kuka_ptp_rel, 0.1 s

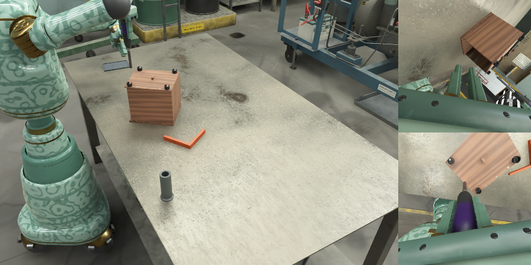R joints 119 30 -99 108 143 -105 86, 417 -102 1147, 1 0 -100, 38 -92 0, 30. L joints 36 37 -26 81 132 -103 64, 475 193 935, -7 -84 -54, 33 -53 78, 13. Torso joints 368. Base. Camera 7 -1523 1711, 37 71 -59, 88 -47 -1

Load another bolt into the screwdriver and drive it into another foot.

R: PTP_REL {A1 0.54, A2 2.07, A3 -0.68, A4 2.24, A5 -0.36, A6 -0.10, A7 0.81}
R: GRIP(0.0)
L: PTP_REL {A1 -0.06, A2 0.25, A3 0.53, A4 -0.49, A5 -1.58, A6 -2.09, A7 -6.40}
